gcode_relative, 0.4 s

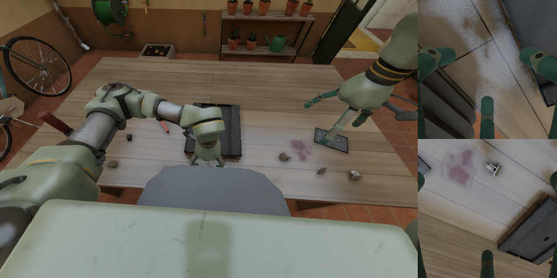R 389 -345 1022, 0 0 -100, 0 100 0, 142, tips 0 -82 147, 71 41 147, -71 41 147. L 319 23 838, 0 1 -100, 100 -1 0, 80, tips 0 48 146, 42 -24 147, -41 -24 147. Base. Camera 94 3 1354, 53 4 -85, 7 -100 0

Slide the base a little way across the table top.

T2 G91 G1 X18.5 Y-12.3 Z-22.1 A0.0 B0.0 C0.0 S68.6
T2 M100 (thumb) 0.0 3.8 1.4
T2 M100 (index) 8.8 -5.1 1.6
T2 M100 (middle) -9.1 -5.0 1.6
